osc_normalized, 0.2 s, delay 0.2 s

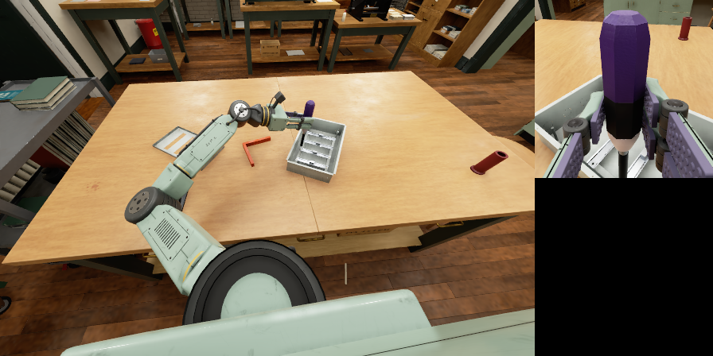R 760 -224 927, 11 -96 -26, -99 -12 0, 30. Base. Head -8 54. Camera 229 -10 1328, 58 -8 -81, -14 -99 0

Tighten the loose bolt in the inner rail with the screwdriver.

[0.002, 0.000, -0.026, 0.000, 0.000, 0.000, 1.00, 0.000, 0.000, 0.000, 0.000, 0.000]
